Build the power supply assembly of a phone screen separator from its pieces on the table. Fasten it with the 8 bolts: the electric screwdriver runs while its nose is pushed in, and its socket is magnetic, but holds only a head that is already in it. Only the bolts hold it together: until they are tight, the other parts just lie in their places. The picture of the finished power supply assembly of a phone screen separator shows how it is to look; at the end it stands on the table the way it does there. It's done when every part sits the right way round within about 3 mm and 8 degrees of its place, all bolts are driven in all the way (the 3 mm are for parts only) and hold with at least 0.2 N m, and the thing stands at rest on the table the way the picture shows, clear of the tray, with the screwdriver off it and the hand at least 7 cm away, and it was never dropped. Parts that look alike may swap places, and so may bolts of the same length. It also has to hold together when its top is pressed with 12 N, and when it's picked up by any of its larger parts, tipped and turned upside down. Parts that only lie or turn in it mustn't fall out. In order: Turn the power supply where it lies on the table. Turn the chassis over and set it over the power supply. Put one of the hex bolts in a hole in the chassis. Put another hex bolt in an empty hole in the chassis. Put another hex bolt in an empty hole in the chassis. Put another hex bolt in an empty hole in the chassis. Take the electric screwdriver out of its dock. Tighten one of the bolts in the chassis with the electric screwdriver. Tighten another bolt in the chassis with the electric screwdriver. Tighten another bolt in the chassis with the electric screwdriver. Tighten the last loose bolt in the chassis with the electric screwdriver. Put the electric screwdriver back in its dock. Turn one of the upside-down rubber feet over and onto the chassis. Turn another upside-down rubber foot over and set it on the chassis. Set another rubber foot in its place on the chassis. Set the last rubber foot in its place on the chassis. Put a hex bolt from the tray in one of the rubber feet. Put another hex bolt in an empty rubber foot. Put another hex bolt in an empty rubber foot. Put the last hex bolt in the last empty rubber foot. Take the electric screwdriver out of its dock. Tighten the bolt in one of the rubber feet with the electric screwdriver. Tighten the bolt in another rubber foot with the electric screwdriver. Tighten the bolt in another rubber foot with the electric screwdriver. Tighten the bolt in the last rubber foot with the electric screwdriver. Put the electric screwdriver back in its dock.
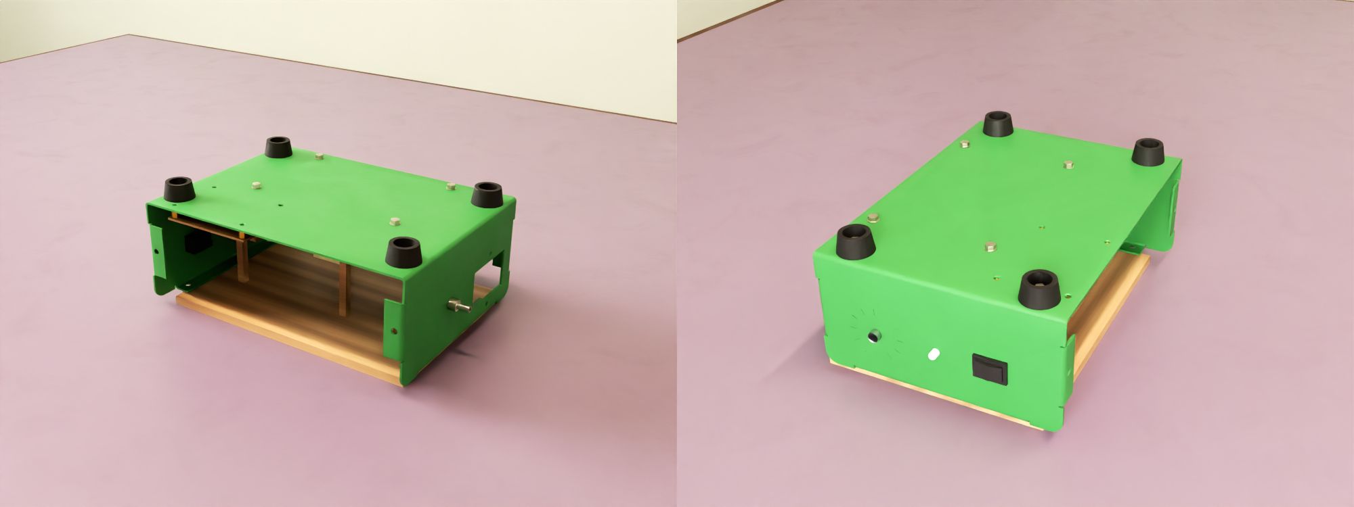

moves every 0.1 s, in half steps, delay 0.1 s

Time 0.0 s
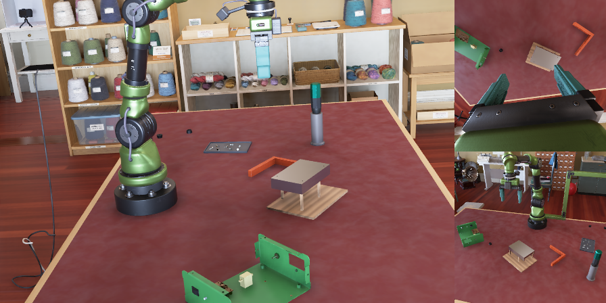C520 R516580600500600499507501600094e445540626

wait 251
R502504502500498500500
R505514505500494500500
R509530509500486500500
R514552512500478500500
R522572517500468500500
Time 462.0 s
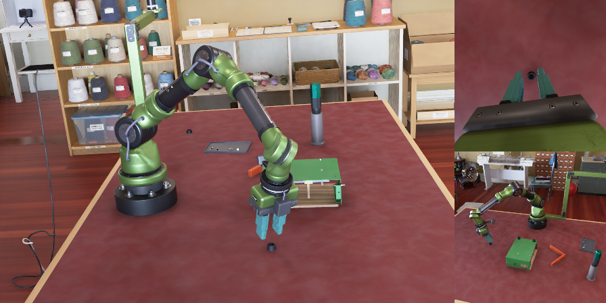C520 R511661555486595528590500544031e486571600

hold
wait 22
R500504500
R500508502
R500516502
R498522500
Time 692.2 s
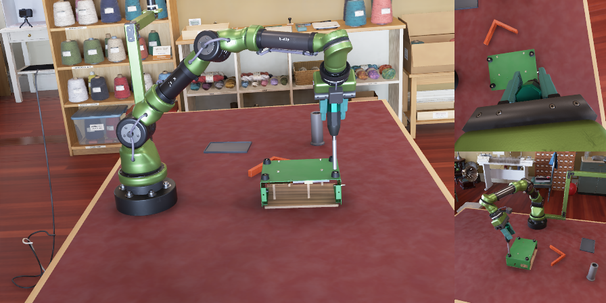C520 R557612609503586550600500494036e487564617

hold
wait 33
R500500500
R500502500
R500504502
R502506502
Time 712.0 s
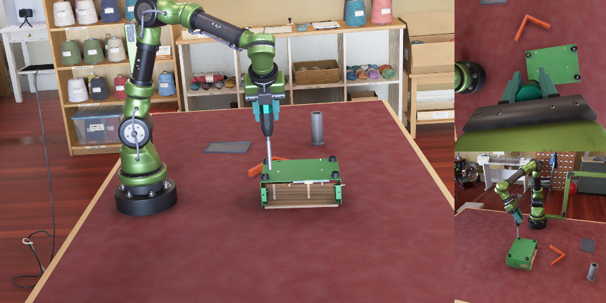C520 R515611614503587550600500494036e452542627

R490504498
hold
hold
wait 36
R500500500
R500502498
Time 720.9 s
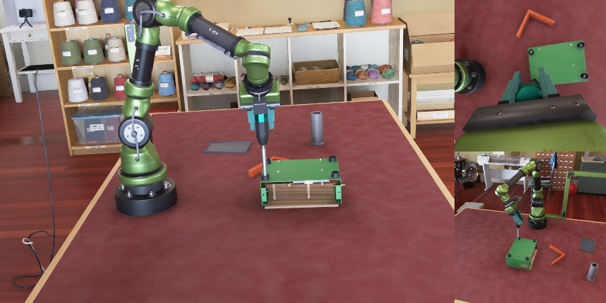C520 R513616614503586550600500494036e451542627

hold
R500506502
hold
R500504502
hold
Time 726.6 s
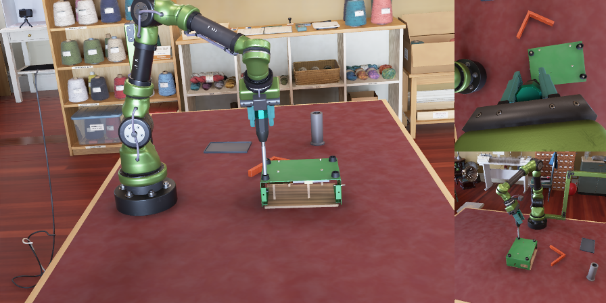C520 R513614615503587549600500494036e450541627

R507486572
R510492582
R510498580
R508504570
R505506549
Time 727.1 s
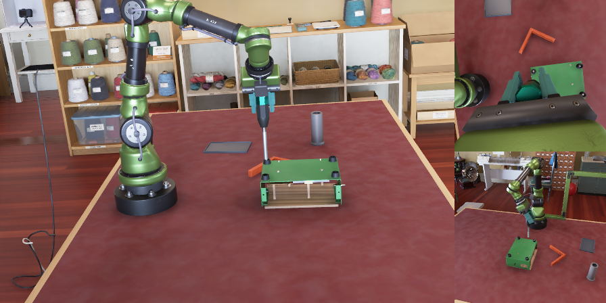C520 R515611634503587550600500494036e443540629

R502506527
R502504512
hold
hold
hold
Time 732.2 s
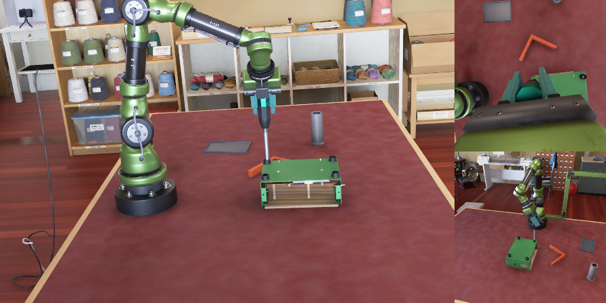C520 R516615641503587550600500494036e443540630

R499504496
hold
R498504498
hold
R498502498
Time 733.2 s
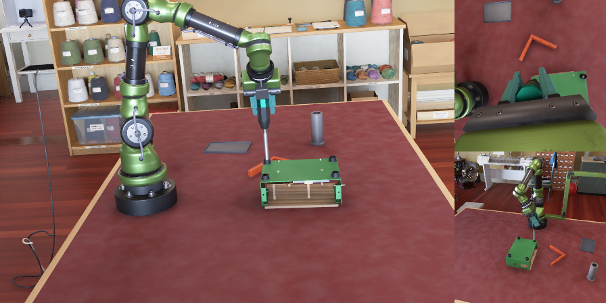C520 R516615641503586550600500494036e443540630

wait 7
R500500500
hold
R502502500
R502504500
R502506502
R500508502
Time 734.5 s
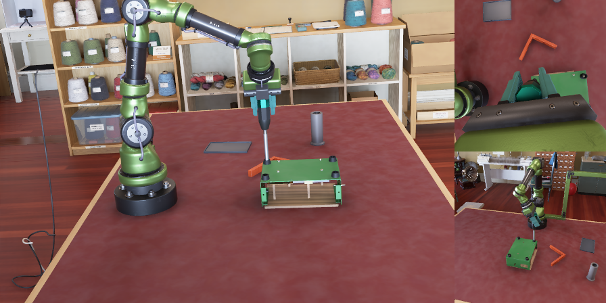C520 R516615641503587550600500494036e444540630

R500508502
R500508502
R500508502
R500508502
R500508502
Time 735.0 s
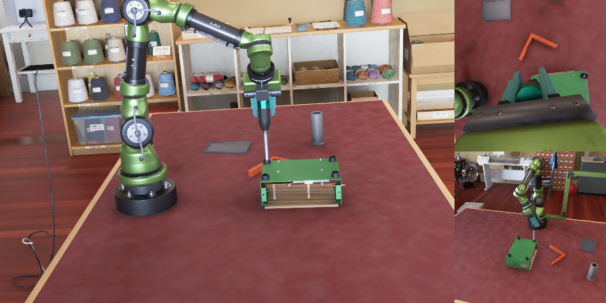C520 R516616641503587549600500494036e444540630

R500508502
hold
hold
R500508500
hold
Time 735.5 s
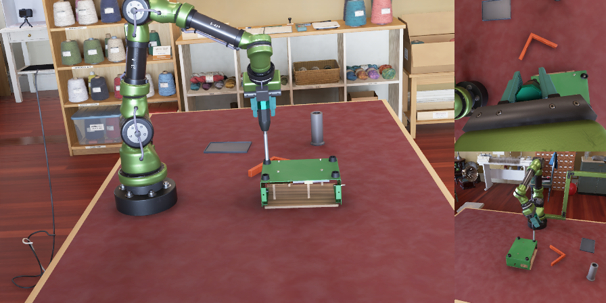C520 R516616641503587549600500494036e444540630

hold
hold
R500508502
hold
hold
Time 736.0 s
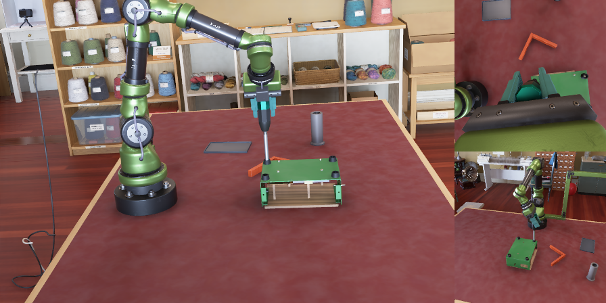C520 R516617641503587550600500494036e444540630

hold
hold
hold
hold
hold
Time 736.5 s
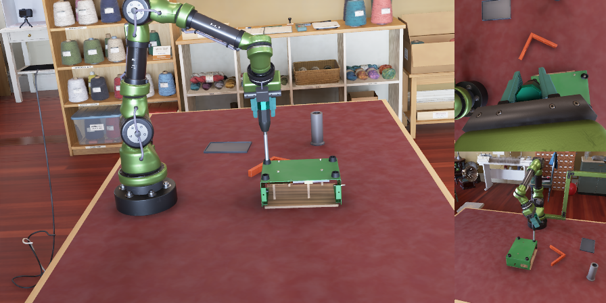C520 R516617641503587549600500494036e444540630

hold
hold
hold
hold
R500508502
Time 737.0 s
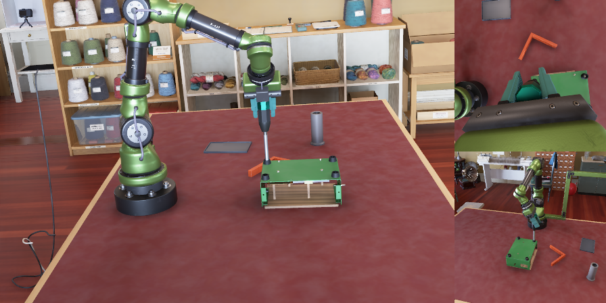C520 R516617641503587549600500494036e444540630

hold
hold
hold
hold
hold
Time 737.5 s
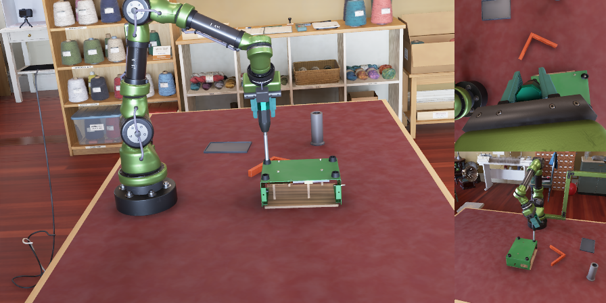C520 R516617641503587549600500494036e444540630

hold
hold
hold
hold
R500508502
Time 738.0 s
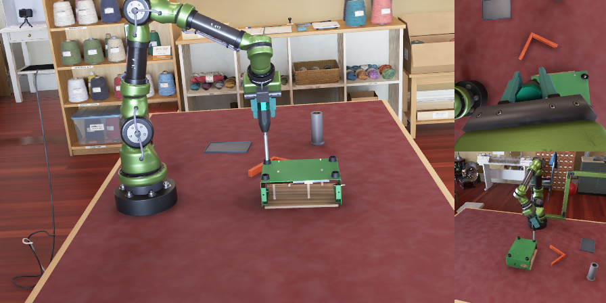C520 R516617641503587549600500494036e444540630

hold
hold
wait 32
R500506502
R502504502
R502500502
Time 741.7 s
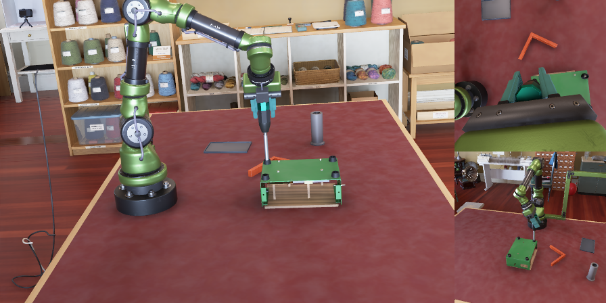C520 R516617641503587549600500494036e444540630

R500494500
R502486502
R505478505
R516466517500502500500
R531462533500506498500
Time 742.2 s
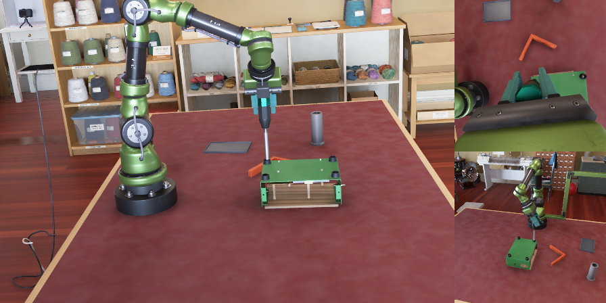C520 R517614642503587549600500494036e444540630

R547462552500508500500
R561464566500508500500
R567468577500510500500
R568472583500512498500e544512533
R566476587500512498500
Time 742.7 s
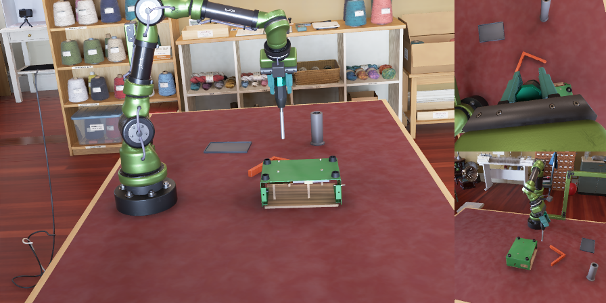C520 R531605658506587549599501486036e450541634

R561480588500510498500
R559486590500512500500
R556490596500512500500
R554494597500512498500
R552498597500510498500
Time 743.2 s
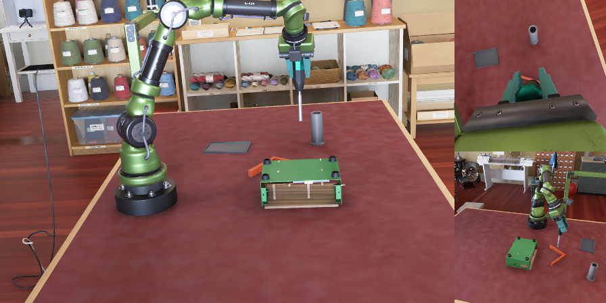C520 R547601683511587547597500476036e462547644

R550502599500510498500
R547506600502512498500
R543510602502512498500
R540512599500510500500
R534514594500510498500
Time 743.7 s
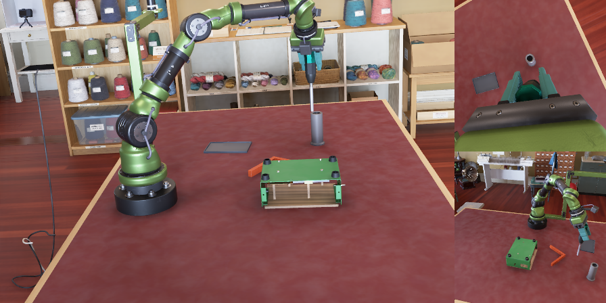C520 R559603710516587546594500466036e475558656

R527518589502510498500
R521524576502508498500
R514532555
R509542532500502500500
R504556513500502500500
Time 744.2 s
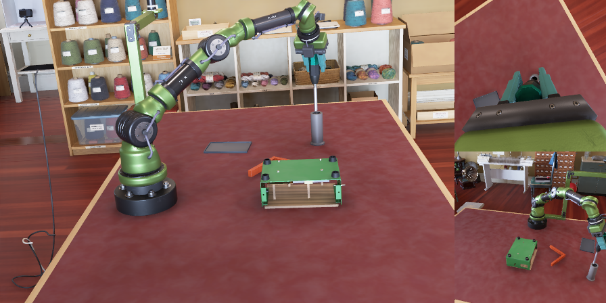C520 R565610729520587546592500461036e485575667

R500568502
R500572498
R501570496
R501558496
R502544498
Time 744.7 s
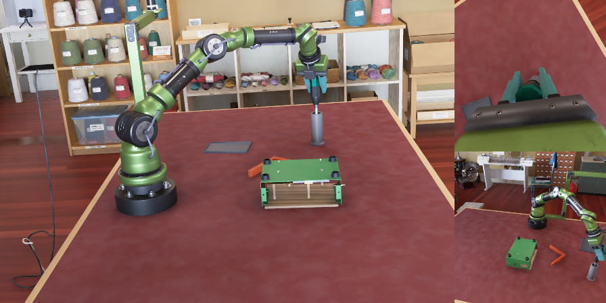C520 R565628730520587546592500460036e483575670

R500532498
R498524500
R498516500
R500510500
R500506498
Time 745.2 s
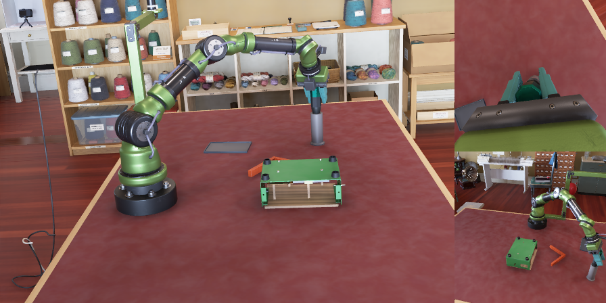C520 R565636730520587546592500460036e483576671

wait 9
R500502500500500500514
R500502500500500500512
hold
hold
hold
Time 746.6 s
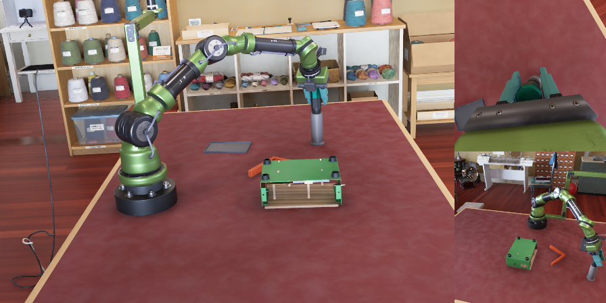C520 R565636730520587546592500460040e483576671

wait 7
R500498500
R500494500
R498486500
R498474500
R500460500
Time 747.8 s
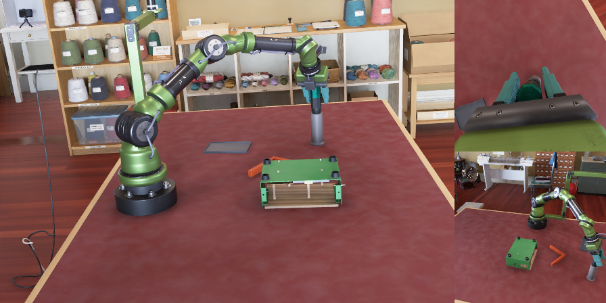C520 R565634730520587546592500460048e483576671

R500444500
R498434500
R498434502
R500440500
R500456500
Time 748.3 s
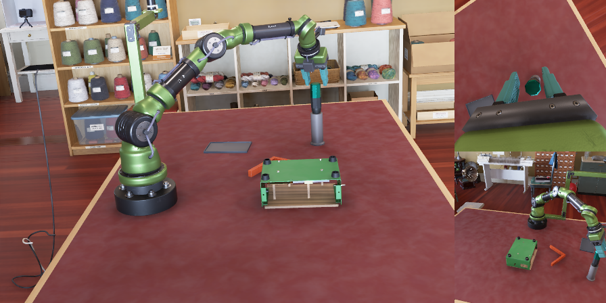C520 R565621730520587545592500460048e483574670

R500474500
R500488502
hold
hold
hold
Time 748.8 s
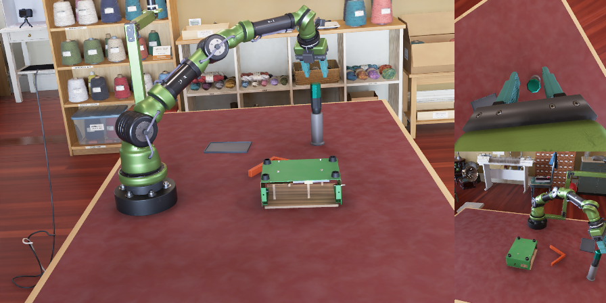C520 R565614730520587545592500460048e485575669

hold
hold
hold
hold
hold
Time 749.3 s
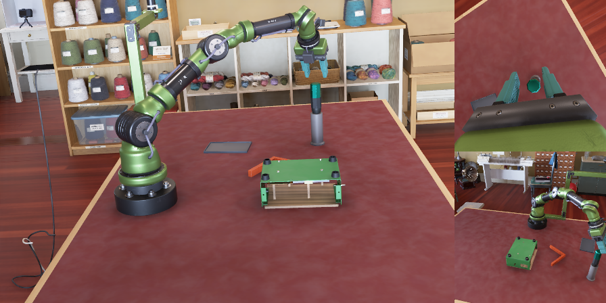C520 R565614730520587545592500460048e485575669

hold
hold
hold
hold
hold
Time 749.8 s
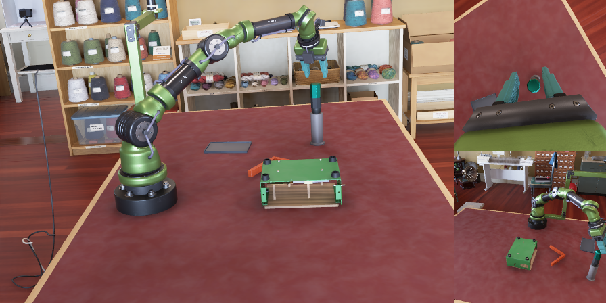C520 R565614730520587545592500460048e485575669

done
